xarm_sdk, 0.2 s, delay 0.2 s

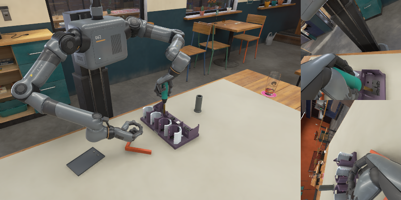R 462 -127 105, -2 100 7, 85 6 -52, 0, tips 18 39 107, 24 51 109, 6 44 68, -13 42 60. L 432 116 166, 13 -1 -99, 86 50 10, 28, tips 17 -25 123, 26 -70 124, 6 -69 124, -14 -43 56. Base. Camera 1042 -695 731, -57 64 -51, 75 66 -1
right.set_servo_cartesian([462.5, -127.2, 105.1, -82.3, -58.3, -5.4])
right.set_gripper_position(0)
right.move_thumb(17.7, 39.1, 107.0)
right.move_index(24.3, 50.8, 108.7)
right.move_middle(5.6, 43.7, 67.6)
right.move_ring(-13.4, 41.5, 59.9)
left.set_servo_cartesian([431.8, 115.7, 166.2, 174.0, 4.2, 119.6])
left.set_gripper_position(246)
left.move_thumb(16.7, -25.4, 123.2)
left.move_index(25.6, -70.1, 124.3)
left.move_middle(5.6, -69.2, 123.8)
left.move_ring(-13.6, -42.8, 56.3)
base.move(0.0, 0.0, 0.0)

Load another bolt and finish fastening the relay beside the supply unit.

right.set_servo_cartesian([462.9, -127.2, 104.9, -82.3, -58.3, -5.3])
right.move_thumb(18.7, 41.3, 105.9)
right.move_index(24.3, 48.3, 107.1)
right.move_middle(5.6, 43.7, 68.1)
right.move_ring(-13.2, 41.5, 59.8)
left.set_servo_cartesian([432.2, 115.9, 182.2, 174.0, 4.1, 119.5])
left.set_gripper_position(110)
left.move_thumb(19.3, -51.6, 114.8)
left.move_index(26.6, -57.3, 121.3)
left.move_middle(4.6, -57.0, 120.0)
left.move_ring(-13.4, -42.1, 56.9)
base.move(0.1, 0.0, 0.0)
